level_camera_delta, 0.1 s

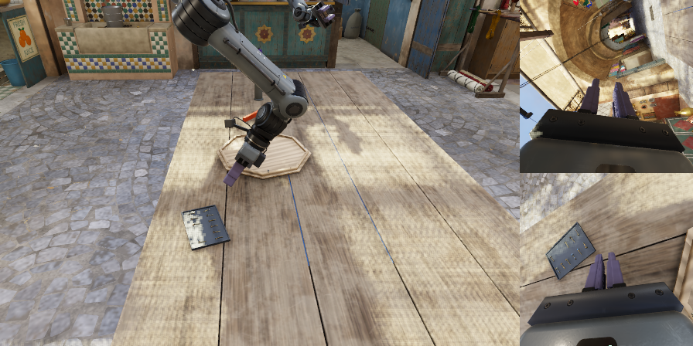R -80 532 797, -55 82 -17, 8 25 97, 10. L 263 184 1434, 5 -21 -98, 60 79 -14, 27. Base. Camera 595, 0 54 84, 100 -1 0

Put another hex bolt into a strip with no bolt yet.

R486504487505488513501 L500500500 B500500500
